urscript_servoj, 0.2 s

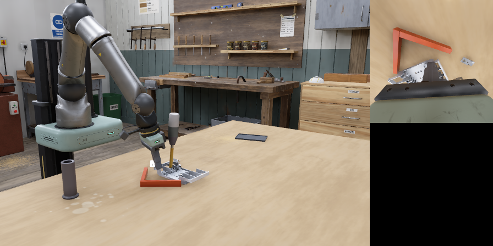R joints 28 42 28 112 -15 26 -58, 533 -1 39, 9 20 -97, -90 43 0, 0. Torso joints 485. Base. Camera 1281 -792 430, -61 76 -22, 78 62 0
servoj([0.4946, 0.7339, 0.4974, 1.9561, -0.2535, 0.4558, -1.0204])
rq_move(255)
set_torso([0.485])
set_base([0.000, 0.000, 0.0000])

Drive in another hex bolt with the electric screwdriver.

servoj([0.4464, 0.7429, 0.4559, 1.9479, -0.2730, 0.4491, -0.9904])
set_torso([0.484])
set_base([0.000, 0.000, -0.0001])
